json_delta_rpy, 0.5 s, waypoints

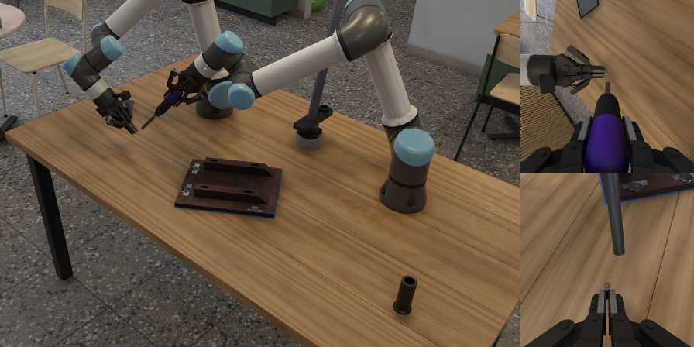R 460 -438 848, -28 58 -76, 92 38 -5, 2. L 390 -284 995, 35 -57 -74, -37 64 -67, 31. Camera 1465 943 1866, -63 -50 -59, -64 77 4

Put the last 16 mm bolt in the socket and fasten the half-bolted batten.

{"right": {"position": {"x": 3.3, "y": 21.1, "z": 14.0}, "rotation": {"roll": 1.6, "pitch": -2.5, "yaw": 7.4}, "grip": 0.00}, "left": {"position": {"x": -0.1, "y": 0.8, "z": 0.4}, "rotation": {"roll": -0.1, "pitch": -0.1, "yaw": 0.0}, "grip": 0.25}}
